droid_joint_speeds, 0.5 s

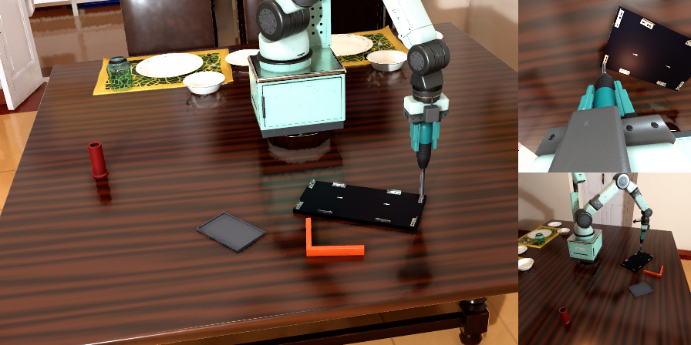R joints -34 45 -5 96 6 40 25, 448 234 162, 0 1 -100, 0 -100 -1, 35. Camera 1885 -324 947, -87 9 -49, 14 99 -6

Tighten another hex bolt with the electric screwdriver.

[-0.01, 0.00, 0.00, 0.01, 0.00, 0.00, 0.01, 0.73]
